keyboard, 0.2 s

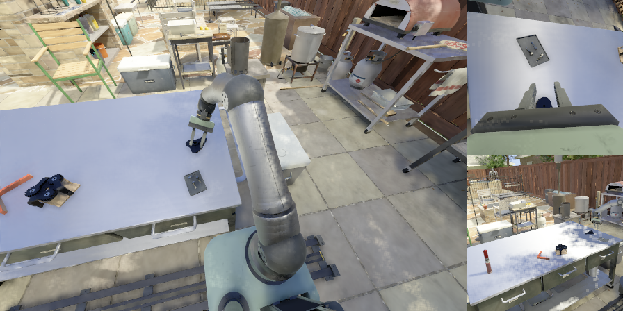R -178 547 503, -31 75 -58, -92 -39 -1, 36. Base. Head -13 52. Camera 651, 0 78 62, 100 0 0

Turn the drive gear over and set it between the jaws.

> d12 f6 w39 i2 q4 j13
